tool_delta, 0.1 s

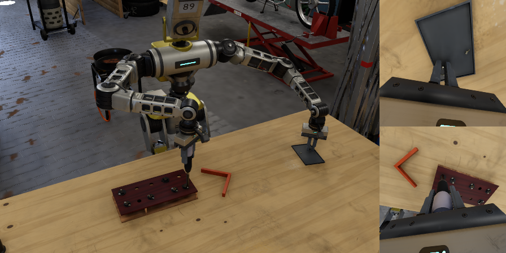R -3 834 1062, -2 100 1, -58 0 -82, 34. L 577 1018 1369, 0 100 1, -95 0 30, 10. Base. Camera 1794, 0 55 84, 100 0 0

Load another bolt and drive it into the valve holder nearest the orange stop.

R497498496500500500490 L499501498500500500500 B500500500
